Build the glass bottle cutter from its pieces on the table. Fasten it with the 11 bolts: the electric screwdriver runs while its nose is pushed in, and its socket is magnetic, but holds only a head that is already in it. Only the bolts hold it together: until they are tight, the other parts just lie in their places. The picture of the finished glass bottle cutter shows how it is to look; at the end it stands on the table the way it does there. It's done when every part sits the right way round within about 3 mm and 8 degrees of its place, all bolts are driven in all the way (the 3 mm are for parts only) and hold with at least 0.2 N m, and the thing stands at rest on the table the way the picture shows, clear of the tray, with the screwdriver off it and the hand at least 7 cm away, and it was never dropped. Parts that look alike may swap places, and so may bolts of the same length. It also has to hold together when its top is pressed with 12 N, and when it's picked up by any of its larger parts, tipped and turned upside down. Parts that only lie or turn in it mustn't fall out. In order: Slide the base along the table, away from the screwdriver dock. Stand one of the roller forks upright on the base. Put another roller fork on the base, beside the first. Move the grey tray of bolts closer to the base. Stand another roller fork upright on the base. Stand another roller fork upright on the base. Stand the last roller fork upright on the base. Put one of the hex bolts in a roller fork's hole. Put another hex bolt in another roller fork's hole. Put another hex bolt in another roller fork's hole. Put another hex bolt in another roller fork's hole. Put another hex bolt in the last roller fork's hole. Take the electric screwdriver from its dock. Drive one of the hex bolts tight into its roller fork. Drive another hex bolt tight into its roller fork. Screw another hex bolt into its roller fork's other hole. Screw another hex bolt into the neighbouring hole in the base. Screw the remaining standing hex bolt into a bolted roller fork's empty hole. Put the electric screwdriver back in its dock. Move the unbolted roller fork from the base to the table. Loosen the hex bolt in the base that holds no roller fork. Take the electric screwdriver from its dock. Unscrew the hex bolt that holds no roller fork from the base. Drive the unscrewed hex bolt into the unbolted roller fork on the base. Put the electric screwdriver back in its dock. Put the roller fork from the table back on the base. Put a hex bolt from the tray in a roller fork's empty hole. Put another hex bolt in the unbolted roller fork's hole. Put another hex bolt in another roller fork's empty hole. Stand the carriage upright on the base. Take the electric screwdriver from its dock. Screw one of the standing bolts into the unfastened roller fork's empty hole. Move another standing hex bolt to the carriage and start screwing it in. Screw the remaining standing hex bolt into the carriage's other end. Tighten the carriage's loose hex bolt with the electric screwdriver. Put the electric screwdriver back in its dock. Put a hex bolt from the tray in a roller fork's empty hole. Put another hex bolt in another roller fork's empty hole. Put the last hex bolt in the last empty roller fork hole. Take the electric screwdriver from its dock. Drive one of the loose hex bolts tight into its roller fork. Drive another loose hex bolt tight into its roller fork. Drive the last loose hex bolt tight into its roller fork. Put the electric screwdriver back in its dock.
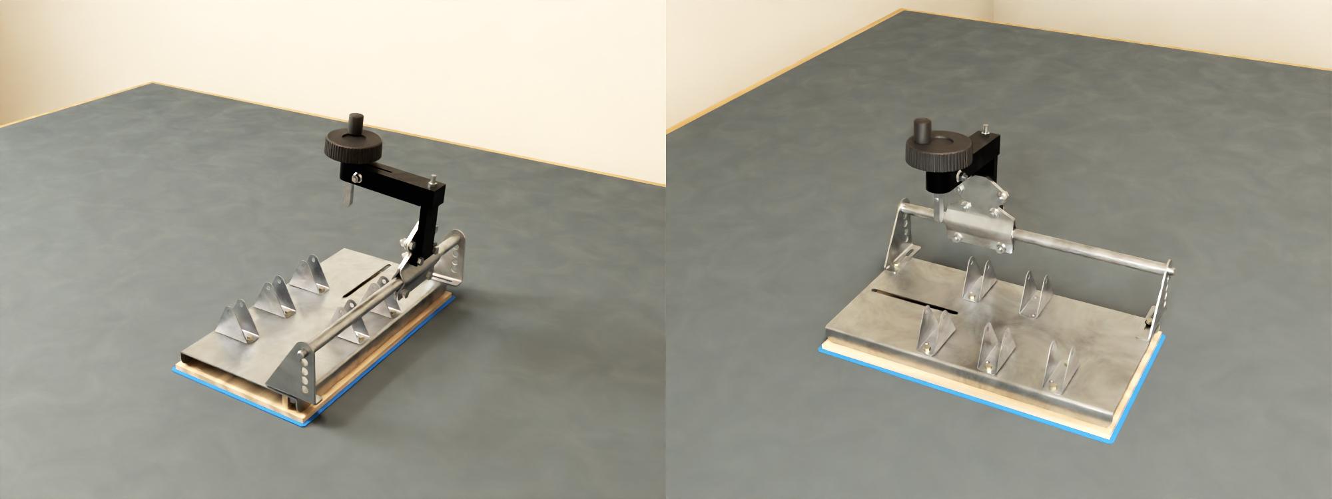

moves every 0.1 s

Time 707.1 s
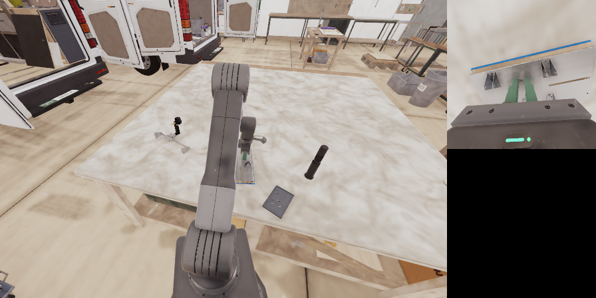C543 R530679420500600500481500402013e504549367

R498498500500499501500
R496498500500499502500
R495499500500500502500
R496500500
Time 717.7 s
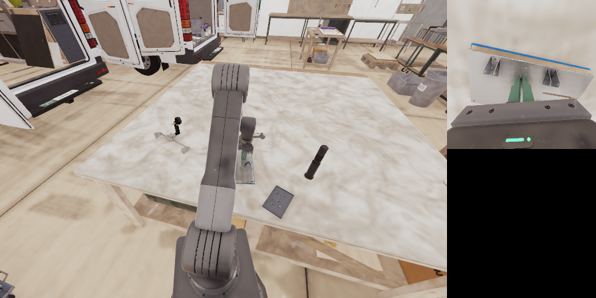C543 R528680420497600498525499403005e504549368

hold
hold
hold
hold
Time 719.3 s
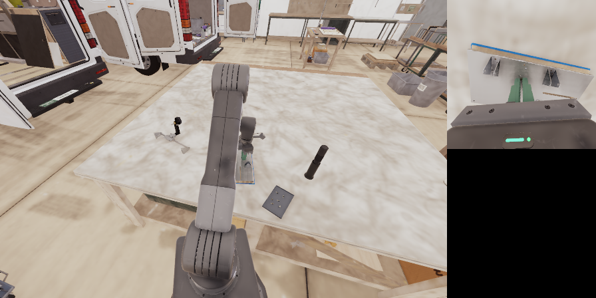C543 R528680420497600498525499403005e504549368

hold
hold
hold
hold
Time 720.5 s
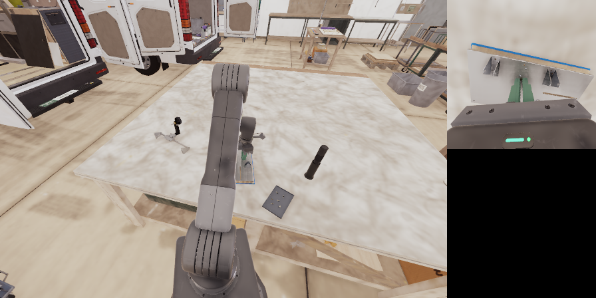C543 R528680420497600498525499403005e504549368

hold
hold
hold
R499499499500500500514
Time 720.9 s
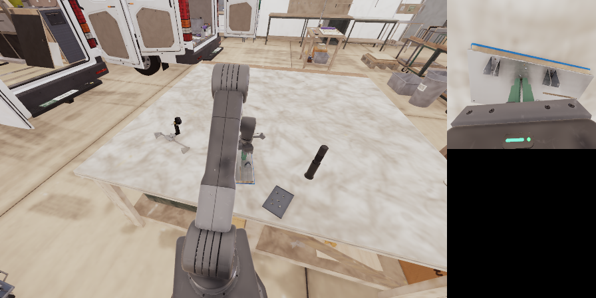C543 R528680420497600498525499403005e504549368

R499499499500500500511
hold
hold
hold
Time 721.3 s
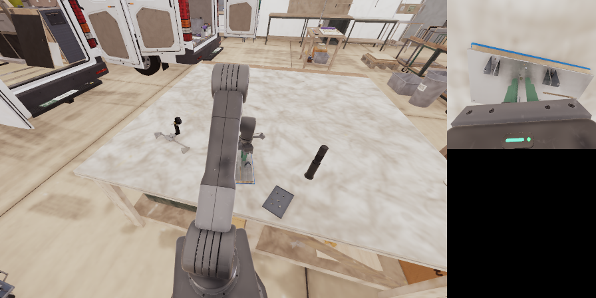C543 R528680420497600498525499403016e504549368

hold
hold
R500497500
R500495499
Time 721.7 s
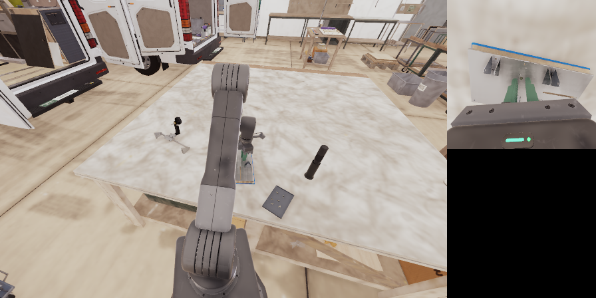C543 R528679420497600498525499403016e504549368

R500491499
R500486499
R500483499
R500482499
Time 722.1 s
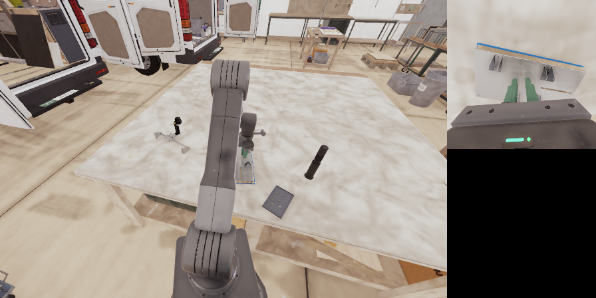C543 R528674420497600498525499403016e504546365

R499485499
R499489499
R499494499
hold
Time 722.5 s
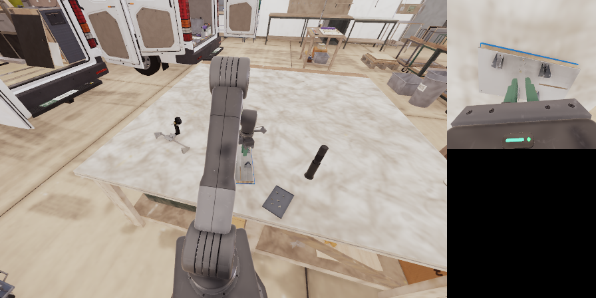C543 R528670420497600498525499403016e504544363

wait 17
R500498499
R502495499500502500500
R505490499501506500538
R511484497501512500500
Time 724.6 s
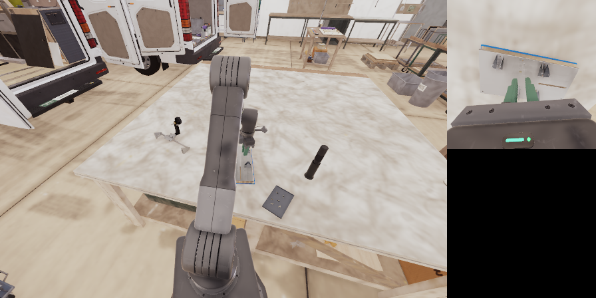C543 R529669420497600498523499403016e504543362

R519478494500520499500
R527475491500527499500
R532474489500532500500
R535473488500534500500
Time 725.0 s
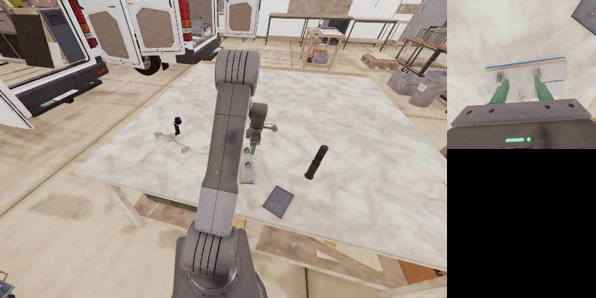C543 R540658416497600500484500401054e509538355

R536472488500535499500
R536473487500535499500
R536474487500535499500
R538478487499534500500
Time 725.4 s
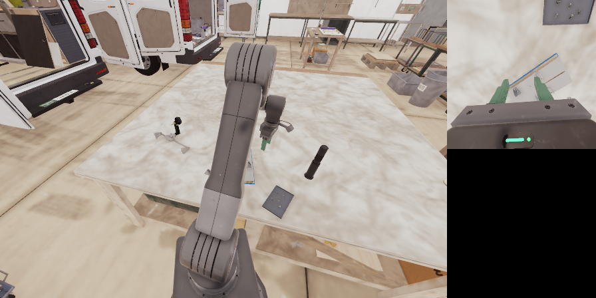C543 R553648412498600501442500419054e515533348

R539480487499534500500
R539482488499534499500
R539481487500534499500
R538481486500534499500
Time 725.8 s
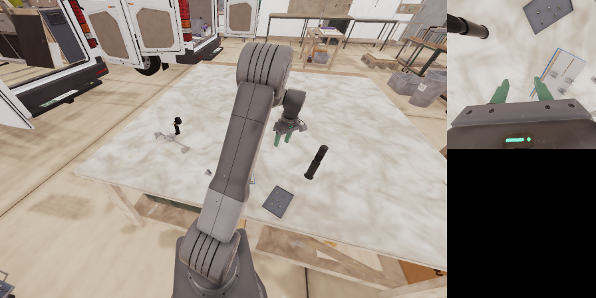C543 R570640407499600501410500457054e522533344

R539480486499534499500
R539480486499534500500
R540482486500534500500
R541485486500535499500
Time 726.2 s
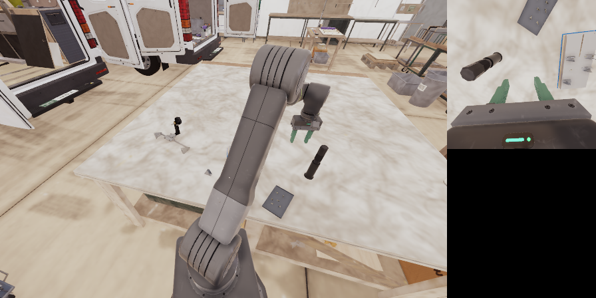C543 R589631400500600501401500513054e529534341

R541487487499535499500
R541488487499534500500
R539491487500532500500
R532495490500527500500
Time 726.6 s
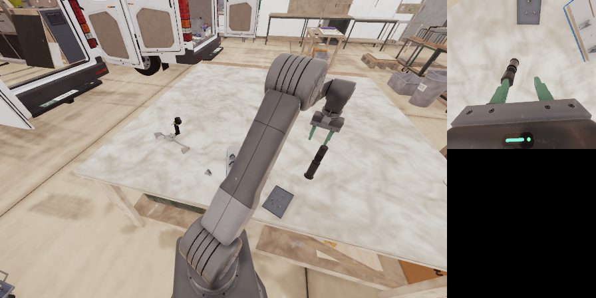C543 R607626395500600500420500560054e538538341

R523499493500519500500
R514501496500511499500
R507502497500505499500
hold
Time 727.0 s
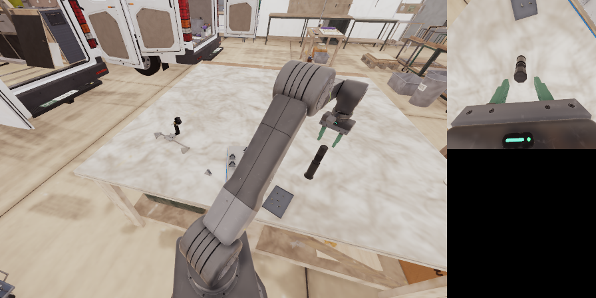C543 R614627393500600500433501574054e542541341

R499500499500500500500
hold
hold
R499499499
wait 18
R499500499
R499503498
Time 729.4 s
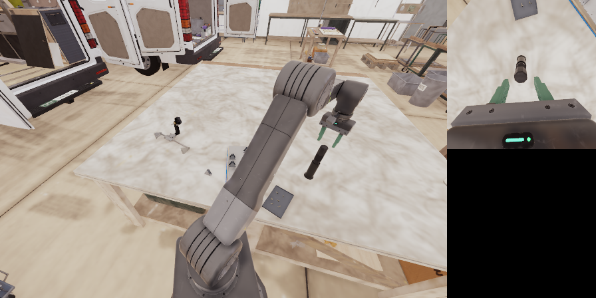C543 R614627393500600499433501574054e542541341

R500509498
R500515498500499500500
R500521499
R500526499
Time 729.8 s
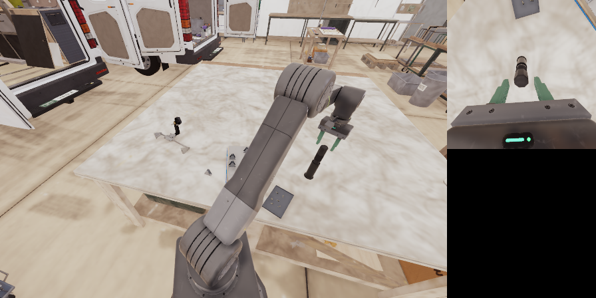C543 R614634393500600499432501574054e544543342

R499528499
R498529499
R498528499
R498526499
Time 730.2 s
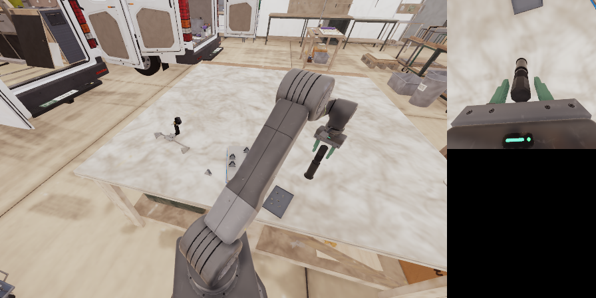C543 R614645393500600499432501574054e546547345

R499521499
R500515499
R500509498
R500504498
